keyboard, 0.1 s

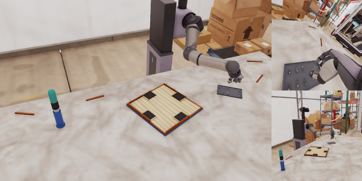R 581 842 1169, -9 97 23, 91 -1 41, 5, tips 15 27 90, 15 52 92, 6 37 62, -8 34 55. Base. Camera 914, 0 61 79, 100 0 0

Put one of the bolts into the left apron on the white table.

> f9 x1
